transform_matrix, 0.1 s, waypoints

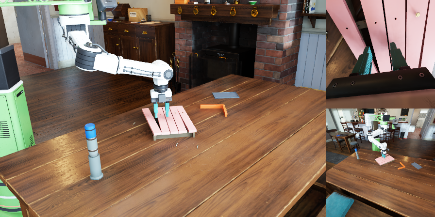R 725 -234 59, 0 1 -100, 100 4 0, 42. Base. Camera 640 -1607 625, 6 93 -36, 100 -8 -3
matrix: -0.045 0.999 -0.003 0.725 0.999 0.045 0.012 -0.234 0.012 -0.003 -1.000 0.059; gripper: 0.042
base: 0.000 0.000 0.000

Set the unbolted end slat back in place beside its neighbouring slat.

matrix: -0.045 0.999 -0.003 0.722 0.999 0.045 0.000 -0.234 0.000 -0.003 -1.000 0.068
